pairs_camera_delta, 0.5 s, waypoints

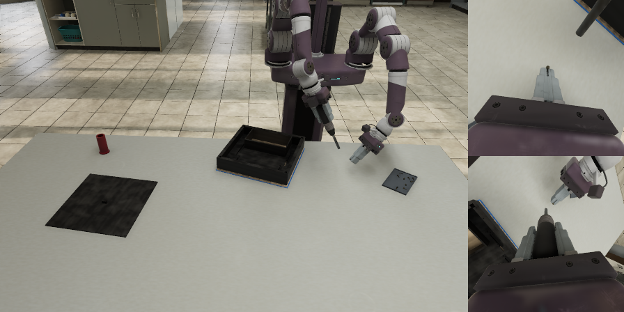R 366 -151 1348, 48 79 38, 70 -8 -71, 35. L 503 15 1412, -58 73 36, -16 -54 83, 2. Base. Camera 877, 0 -83 -56

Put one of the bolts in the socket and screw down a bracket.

R: position x=+0 y=-1 z=-1 rotation rx=-0.3 ry=-0.1 rz=+0.3 grip=-10 | L: position x=-30 y=-10 z=+9 rotation rx=-8.9 ry=+3.2 rz=+10.8 grip=-2 | base forward=+0 left=+0 turn_left=+0.0
